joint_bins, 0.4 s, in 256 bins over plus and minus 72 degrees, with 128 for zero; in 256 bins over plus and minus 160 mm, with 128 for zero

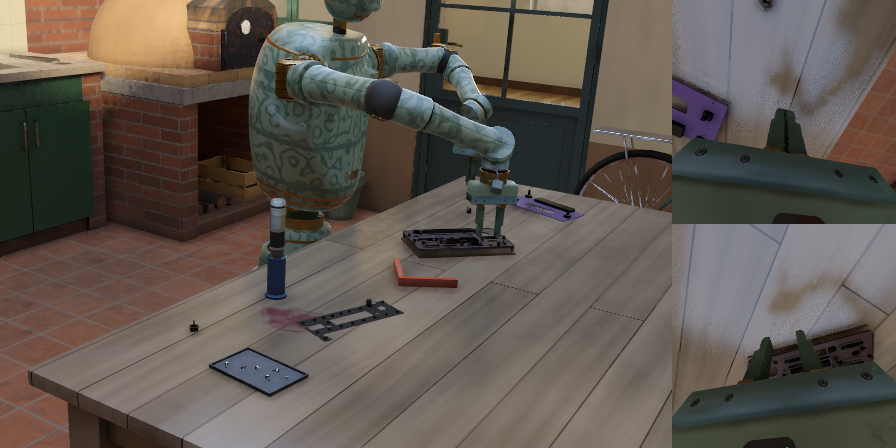R joints 102 30 -115 69 -102 81 -107, 600 -230 84, 0 0 -100, -85 -52 0, 34. L joints 104 63 -117 118 -124 81 -63, 416 303 71, 0 0 -100, -99 12 0, 2. Torso joints 277. Base. Camera 1000 -2127 692, -37 88 -30, 92 40 5

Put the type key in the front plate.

129 127 128 129 127 129 130 78 128 130 128 127 129 127 126 9 128 125 92 120
